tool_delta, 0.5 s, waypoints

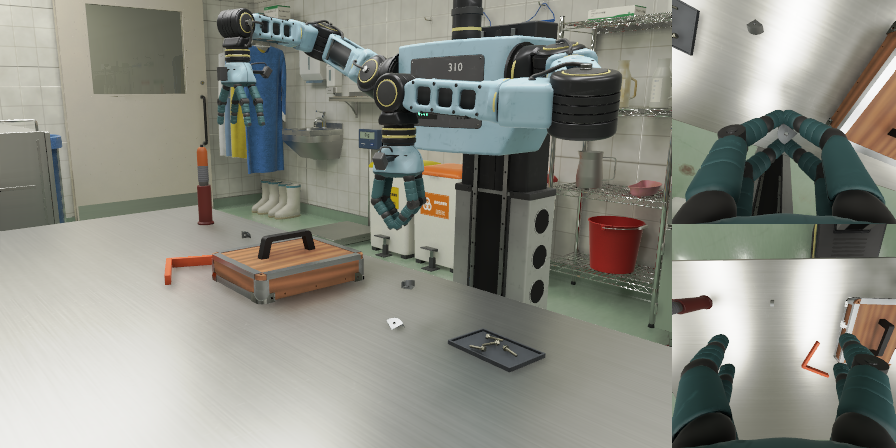R -231 60 1441, 0 100 0, 63 0 -78, 112, tips 19 -66 131, 19 66 131, -19 66 131, -19 -66 131. L 109 220 1025, 0 100 -1, -87 1 48, 0, tips 19 4 130, 19 -6 131, -19 -5 131, -19 6 131. Base. Camera 366, 0 22 98, 100 1 0

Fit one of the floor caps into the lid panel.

R500500500500500500500 L415619516499500462500t500499500i500501500m500501499r500499500 B500500500
